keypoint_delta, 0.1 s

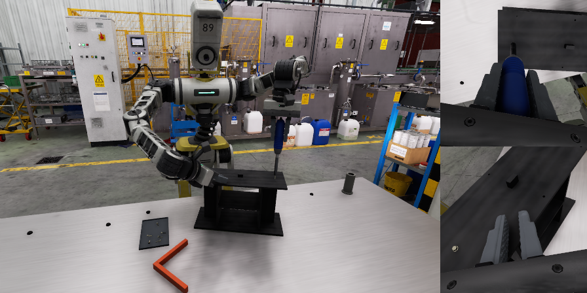R 9 366 698, 69 50 52, 60 0 -80, 14. L 195 227 726, 0 100 -1, -96 0 28, 30. Base. Camera 570, 0 34 94, 100 -1 0

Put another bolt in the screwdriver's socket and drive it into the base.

R500501500500500500500500500 L499503499529500492472500509 B500500500
